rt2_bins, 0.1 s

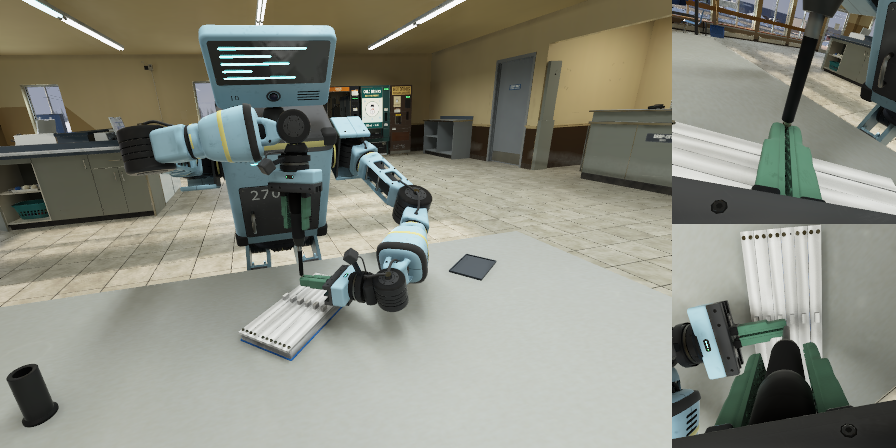R 470 -2 240, 8 -6 -100, -58 -81 0, 34. L 473 9 94, -62 -78 -8, -78 63 0, 2. Base. Camera 1173 -84 474, -92 23 -32, 25 97 -4

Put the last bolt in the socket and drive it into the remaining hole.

0 129 129 127 128 128 128 254 128 128 128 128 128 128 255 128 128 128
